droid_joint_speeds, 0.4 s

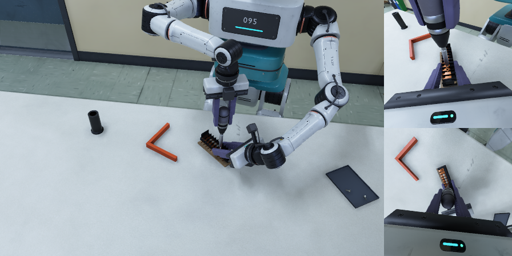R joints 104 9 -94 79 -76 91 40, 477 1 163, 0 0 -100, -48 87 0, 35. L joints 67 18 -75 51 -57 86 -96, 478 2 29, -43 -69 -58, -85 53 1, 38. Torso joints 275. Base. Camera 1307 172 961, -67 -23 -70, -32 95 0

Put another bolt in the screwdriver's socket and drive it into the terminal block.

[0.02, 0.00, 0.02, -0.01, 0.02, 0.03, 0.00, 0.80, 0.00, 0.00, 0.00, 0.01, 0.00, 0.00, 0.00, 0.78, 0.000, 0.000, 0.000, 0.000]
